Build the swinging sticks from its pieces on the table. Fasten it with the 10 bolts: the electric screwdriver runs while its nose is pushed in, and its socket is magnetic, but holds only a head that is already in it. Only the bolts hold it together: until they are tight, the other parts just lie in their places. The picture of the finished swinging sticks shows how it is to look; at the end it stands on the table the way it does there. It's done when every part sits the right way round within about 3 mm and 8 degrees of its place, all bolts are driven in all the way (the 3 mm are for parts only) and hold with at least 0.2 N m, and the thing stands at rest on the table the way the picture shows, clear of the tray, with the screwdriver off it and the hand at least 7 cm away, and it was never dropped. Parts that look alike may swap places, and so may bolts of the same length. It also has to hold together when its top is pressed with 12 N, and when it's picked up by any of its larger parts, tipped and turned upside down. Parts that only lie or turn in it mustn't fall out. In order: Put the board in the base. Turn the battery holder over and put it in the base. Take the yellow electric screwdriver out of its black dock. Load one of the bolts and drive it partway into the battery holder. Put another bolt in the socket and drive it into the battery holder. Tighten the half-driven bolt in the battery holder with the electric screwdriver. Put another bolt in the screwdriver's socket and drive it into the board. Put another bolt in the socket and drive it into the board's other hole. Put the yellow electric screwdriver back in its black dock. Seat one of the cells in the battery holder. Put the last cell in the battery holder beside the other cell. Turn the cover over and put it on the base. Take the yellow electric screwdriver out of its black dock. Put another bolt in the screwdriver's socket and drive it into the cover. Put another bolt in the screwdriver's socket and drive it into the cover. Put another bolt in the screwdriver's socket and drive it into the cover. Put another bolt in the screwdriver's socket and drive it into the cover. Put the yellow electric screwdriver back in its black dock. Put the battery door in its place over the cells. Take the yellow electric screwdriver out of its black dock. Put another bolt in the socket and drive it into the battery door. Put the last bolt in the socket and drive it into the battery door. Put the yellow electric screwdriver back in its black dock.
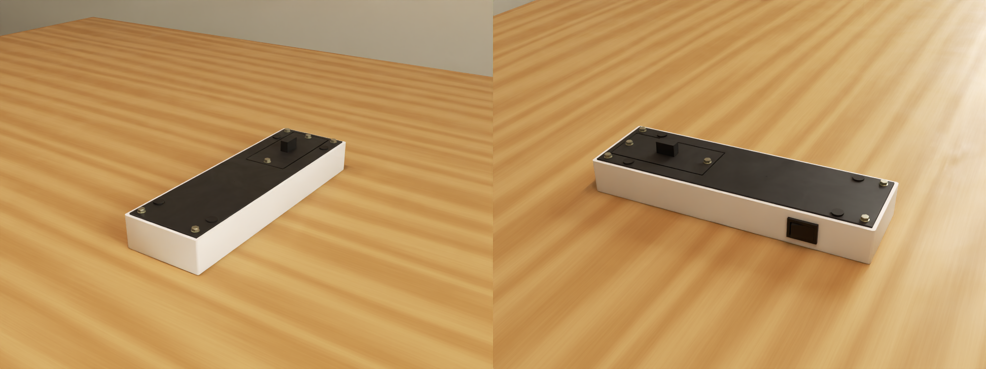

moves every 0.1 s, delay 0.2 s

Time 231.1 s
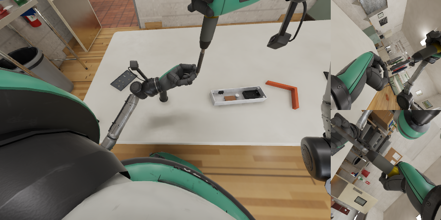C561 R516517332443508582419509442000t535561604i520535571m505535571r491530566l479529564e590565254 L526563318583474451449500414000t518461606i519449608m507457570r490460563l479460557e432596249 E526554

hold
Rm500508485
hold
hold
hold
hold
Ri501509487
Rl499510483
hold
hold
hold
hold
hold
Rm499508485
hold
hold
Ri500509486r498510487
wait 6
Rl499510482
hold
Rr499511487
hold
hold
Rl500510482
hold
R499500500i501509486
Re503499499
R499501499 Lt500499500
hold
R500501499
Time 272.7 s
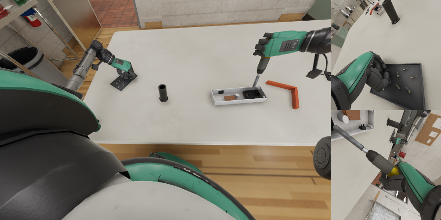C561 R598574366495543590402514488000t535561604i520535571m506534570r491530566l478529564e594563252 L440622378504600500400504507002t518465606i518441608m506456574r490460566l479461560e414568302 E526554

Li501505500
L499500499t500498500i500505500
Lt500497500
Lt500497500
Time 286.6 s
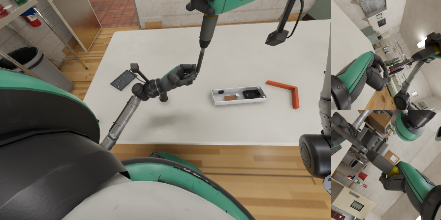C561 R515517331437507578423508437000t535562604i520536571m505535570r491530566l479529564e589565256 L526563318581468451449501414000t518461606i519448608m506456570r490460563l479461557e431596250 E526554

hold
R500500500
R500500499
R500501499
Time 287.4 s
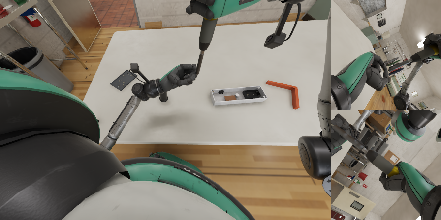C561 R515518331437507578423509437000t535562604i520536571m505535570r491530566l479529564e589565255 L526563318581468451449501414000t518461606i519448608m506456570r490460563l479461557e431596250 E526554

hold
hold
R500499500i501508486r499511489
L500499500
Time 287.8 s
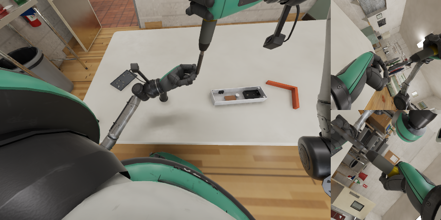C561 R515519331437507578423509437000t535562604i520536571m506535570r491530566l479529564e589566255 L526563318581468451449501414000t518461606i519448608m506456570r490460563l479461557e431596250 E526554

Lt500499499
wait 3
Lt500499500
hold
hold
Lm500500501r500500501
Ll500500501
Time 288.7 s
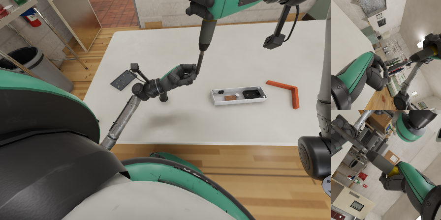C561 R515519331437507578423509437000t535562604i520536571m506535570r491530566l479529564e589566255 L526563318581468451449501414000t518461606i519448608m506457571r490460563l479461557e431596250 E526554

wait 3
Rm499508486 Lm500500501
R500496499
R500493499
R500490499
R500489500r498511488
R500489500
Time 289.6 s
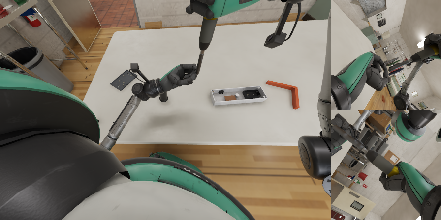C561 R515518331437507578423509437000t535562604i520536571m505535570r491530566l479529564e589565255 L526563318581468451449501414000t518461606i519448608m506457572r490460564l479461558e431596250 E526554

R500492500
hold
R500498499
hold
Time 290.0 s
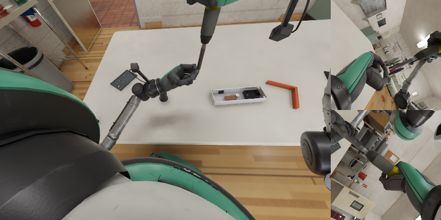C561 R515514331437507578423508437000t535562604i520536571m505535570r491530566l479529564e589563257 L526563318581468451449501414000t518461606i519448608m506457572r490460564l479461558e431596250 E526554

hold
hold
hold
Rl499510483
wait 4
Rm500508485r499511489
hold
hold
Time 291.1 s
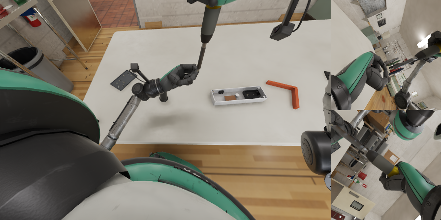C561 R515514331437507578423509437000t535562604i520536571m506534570r491530566l478529564e589563257 L526563318581468451449501414000t518461606i519448608m506457572r490460564l479461558e431596250 E526554

hold
hold
Rm499508486
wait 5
Rr498511489
hold
hold
R501498500l500510484 L498500501t500494497i501506497m500500499
R503497500 L494500503t501489493i502511493m500500498r500500499l500500499
R509496502500502499500 L488500507t501492495i502508495m500500499
R518496503500505499500 L482500511t500498498i500500498m500500501r500500501l500500501
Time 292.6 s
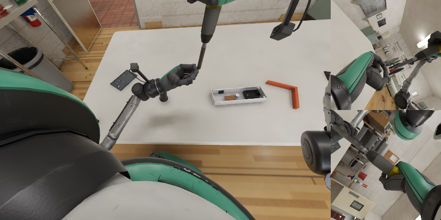C561 R515514331437507578423509437000t535562604i520536571m505534570r491530566l478529564e589563257 L526563318581468451449501414000t518460606i519449607m506457572r490460564l479461558e431596250 E526554

R530497505500507500500 L477501519499498503500t500504500i499493500m500500502r500500502
R541498507499509500500e518499485 L475502526498497506500t500506501i499491501m500500502
R547500509499511500500 L476503532497494509500m500500502r500500502l500500502
R548502510500512500500 L478504537496493512500m500500502
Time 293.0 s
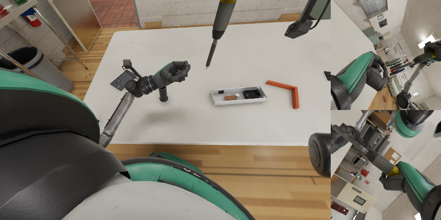C561 R524513333443507582419509443000t535562604i520536571m505534570r491530566l479529564e592562255 L518563324583470452450499413000t517461605i519446606m506457572r490460565l479461558e429595252 E526554

R546507510500511500500 L479505539495491514500t500501500
R545512510500511499500 L479505539495491516500
R544519509499511499500 L478506538495490516500
R542524508499511500500 L478506536495490516500
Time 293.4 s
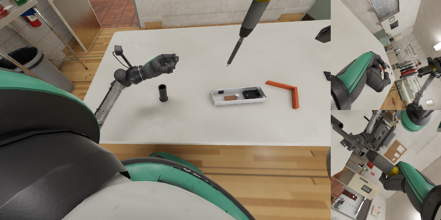C561 R541514337455506589411509454000t535562604i520536571m505534570r491530566l479529564e598563248 L511566338590480461458488410002t517465606i518441608m507457574r490460566l478461560e420591260 E526554

R541528508499510500500r499511489 L478507533495490516500
R541529508500510500500 L478507531495490516500
R541529509500510499500e505509480 L478508529495490517500
R540529508499510499500m500508487l499510484 L478508527495491517500
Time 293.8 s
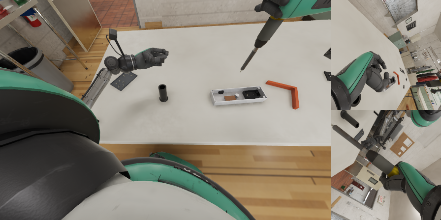C561 R562525341470506595405509469000t535562604i520536571m505534570r491530566l479529564e601567240 L501570355597502475477473407002t517465606i518441608m507457574r490460566l478461560e409583270 E526554

R541529508499510500500 L477509524495491516500
R541530508499510500500 L477510522495490516500
R541530509499510500500 L477511519495490517500
R541529509499510500500 L477511517495490517500
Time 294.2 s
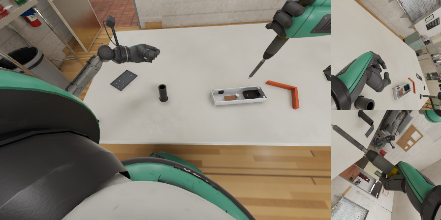C561 R579537344483506598402508482000t535562604i520536571m506534570r491530566l479529564e602571233 L492574366597522487496463407002t517465606i518441608m507457574r490460566l478461560e401574278 E526554

R541530508499510500500 L476512515495491516500
R540530508499510500500 L476512514495491516500
R539529508500510500500i500508486 L475512512495491516500
R537529508500510500500 L475511510495490517500
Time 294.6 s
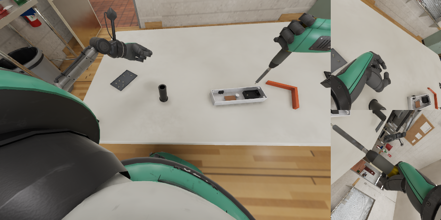C561 R596550348496506600400508496000t535562604i520536571m506534570r491530566l479529564e601574229 L483580373590543497517459411002t517466606i518441608m507457574r490460566l478461560e396565282 E526554

R530529506499508500500 L475512508495490517500e493479509
R522528504499506500500 L475513506495490516500
R513525502r498511489e498503498 L474515503495491516500
R506524501499502500500i501508486 L474516500495491517500
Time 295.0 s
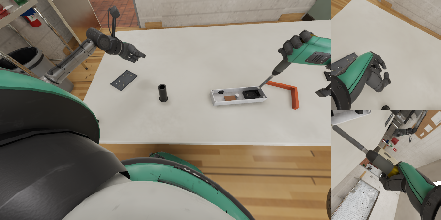C561 R610562351508506600401508507000t535562604i519536571m506534570r491530566l478529564e600576228 L472586378578563505539459417002t517466606i518441608m507457574r490460566l478461560e394558286 E526554

R502517501 L474516499495491517500
R499511500 L474515497495491516500
R499504500 L473516494494490516500
L472517492494490516500
